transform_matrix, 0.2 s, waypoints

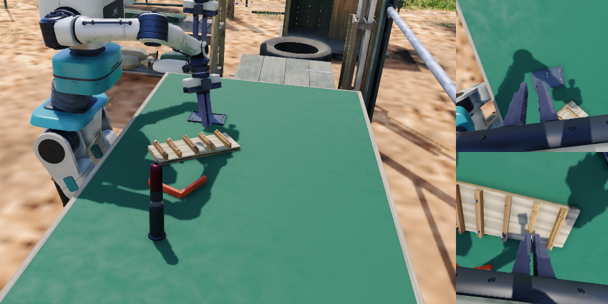R 491 -68 855, 19 -20 -96, 78 63 3, 6. L 399 261 1047, 0 0 -100, 100 -10 0, 18. Base. Camera 729 -1654 1598, -9 88 -47, 99 13 6
right matrix: -0.597 0.779 0.192 0.491 0.754 0.626 -0.198 -0.068 -0.274 0.027 -0.961 0.855; gripper: 0.006
left matrix: 0.096 0.995 -0.001 0.399 0.995 -0.096 -0.003 0.261 -0.003 0.000 -1.000 1.047; gripper: 0.018
base: 0.000 0.000 0.000

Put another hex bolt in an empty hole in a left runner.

right matrix: -0.601 0.727 0.331 0.504 0.654 0.686 -0.319 -0.099 -0.459 0.025 -0.888 0.835; gripper: 0.000
left matrix: 0.112 0.994 -0.004 0.399 0.994 -0.112 -0.006 0.260 -0.007 -0.003 -1.000 1.046
base: 0.000 0.000 -0.001
